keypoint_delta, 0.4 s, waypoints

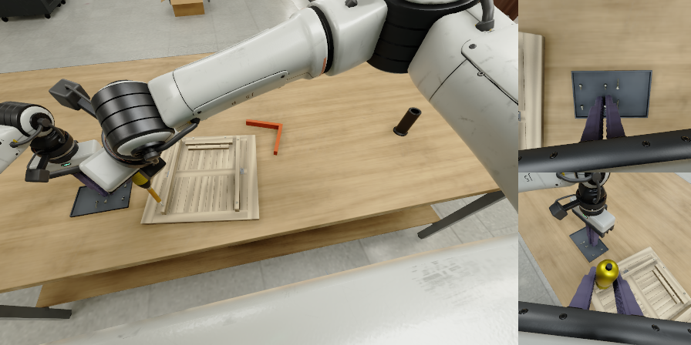R -257 357 256, -50 80 33, 55 0 84, 32. L -433 526 307, 0 100 0, -94 0 -33, 6. Base. Head -12 55. Camera 541, 0 82 57, 100 0 0

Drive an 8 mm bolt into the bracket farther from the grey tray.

R501502499518500527482500473 L504500492486500494515500504 B500500500
